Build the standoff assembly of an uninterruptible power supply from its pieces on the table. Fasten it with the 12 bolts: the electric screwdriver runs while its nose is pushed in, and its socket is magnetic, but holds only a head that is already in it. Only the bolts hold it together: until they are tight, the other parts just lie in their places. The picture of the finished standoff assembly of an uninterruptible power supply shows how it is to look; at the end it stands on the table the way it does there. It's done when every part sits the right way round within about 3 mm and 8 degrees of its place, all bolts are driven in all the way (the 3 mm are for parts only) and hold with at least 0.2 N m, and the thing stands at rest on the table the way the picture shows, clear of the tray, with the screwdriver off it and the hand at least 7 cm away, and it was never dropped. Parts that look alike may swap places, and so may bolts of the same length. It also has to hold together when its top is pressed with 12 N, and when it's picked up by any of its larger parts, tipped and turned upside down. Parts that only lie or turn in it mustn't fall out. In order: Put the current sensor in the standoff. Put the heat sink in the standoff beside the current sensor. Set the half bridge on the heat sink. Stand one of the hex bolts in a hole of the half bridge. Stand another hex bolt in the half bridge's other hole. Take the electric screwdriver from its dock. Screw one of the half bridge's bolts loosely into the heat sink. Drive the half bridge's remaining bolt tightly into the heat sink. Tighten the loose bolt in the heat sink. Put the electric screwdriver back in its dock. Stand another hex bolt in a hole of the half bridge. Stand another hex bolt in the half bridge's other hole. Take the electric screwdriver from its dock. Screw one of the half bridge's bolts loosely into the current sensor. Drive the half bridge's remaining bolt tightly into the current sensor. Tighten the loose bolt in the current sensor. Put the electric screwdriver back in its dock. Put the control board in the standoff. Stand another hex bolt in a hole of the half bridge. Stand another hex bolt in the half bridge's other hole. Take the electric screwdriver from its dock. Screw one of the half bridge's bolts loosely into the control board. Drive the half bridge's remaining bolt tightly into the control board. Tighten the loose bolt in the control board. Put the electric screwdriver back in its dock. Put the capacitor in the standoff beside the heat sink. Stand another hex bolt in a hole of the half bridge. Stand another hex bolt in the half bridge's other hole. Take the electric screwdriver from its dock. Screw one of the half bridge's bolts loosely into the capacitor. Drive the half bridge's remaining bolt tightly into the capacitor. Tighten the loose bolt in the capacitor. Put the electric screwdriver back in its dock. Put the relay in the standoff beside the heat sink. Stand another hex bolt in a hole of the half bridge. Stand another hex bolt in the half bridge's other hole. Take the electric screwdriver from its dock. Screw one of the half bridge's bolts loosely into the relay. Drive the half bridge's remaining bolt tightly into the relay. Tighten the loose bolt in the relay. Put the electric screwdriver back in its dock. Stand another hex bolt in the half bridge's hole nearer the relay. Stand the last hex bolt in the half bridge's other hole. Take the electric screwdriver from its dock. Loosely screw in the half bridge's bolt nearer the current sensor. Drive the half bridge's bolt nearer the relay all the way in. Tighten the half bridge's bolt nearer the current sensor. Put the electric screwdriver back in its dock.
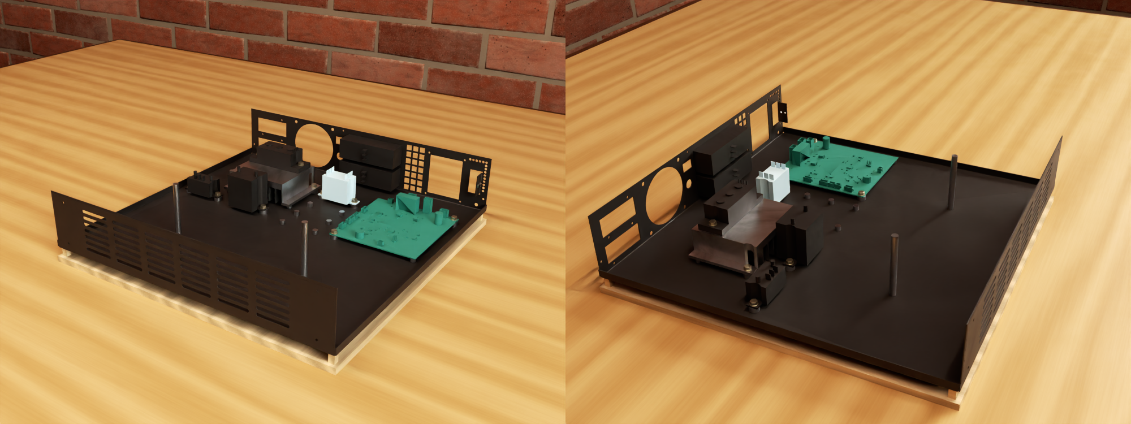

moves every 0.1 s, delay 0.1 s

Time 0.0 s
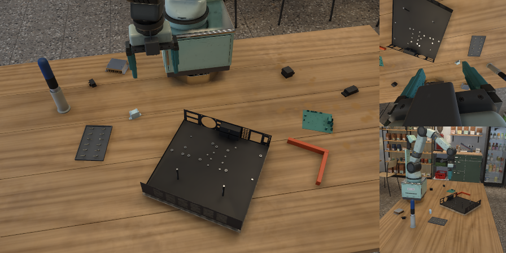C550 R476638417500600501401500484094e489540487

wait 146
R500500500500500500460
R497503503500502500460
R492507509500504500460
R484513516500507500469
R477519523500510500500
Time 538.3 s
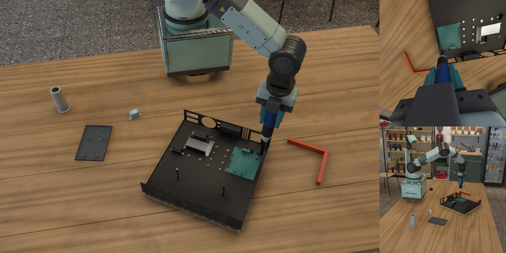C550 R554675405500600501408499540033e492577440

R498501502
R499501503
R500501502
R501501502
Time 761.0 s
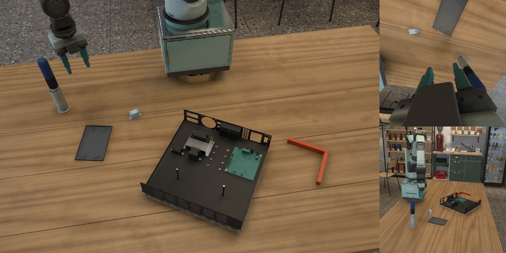C550 R410671459500600501416501446050e457550484

R542531495500502500500
R540531494500502500500
R541534494499502500500
R538534495
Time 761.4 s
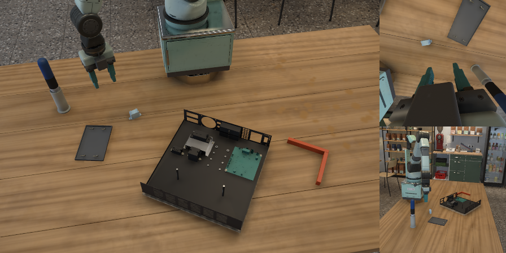C550 R429685457500600501414501449050e458553476

R535535495500501499500
R527535496
R519534497500501500500
R510528498
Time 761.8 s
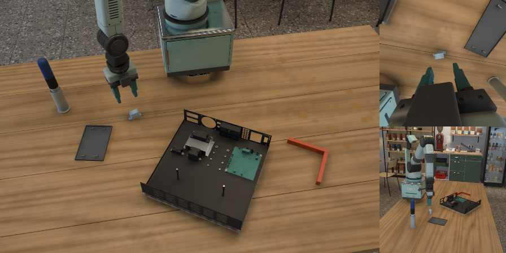C550 R444700455501600501413501451050e455562466

R503520499
R500510500
hold
R500500500
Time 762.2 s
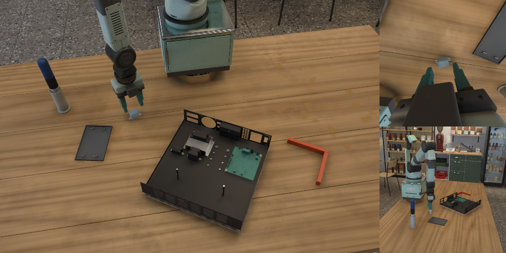C550 R446710454500600500413501451050e450570460

hold
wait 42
R500504500500500500494
R499511499
R499517500
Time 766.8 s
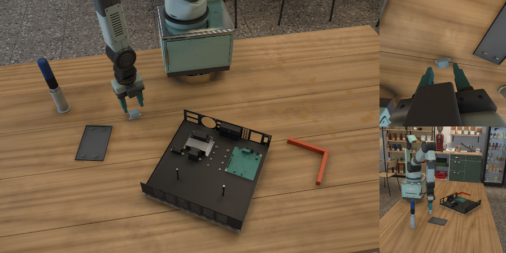C550 R446710454500600500413501451050e450570460

R499519500
R499517500
R500513500
R500508500500500500493
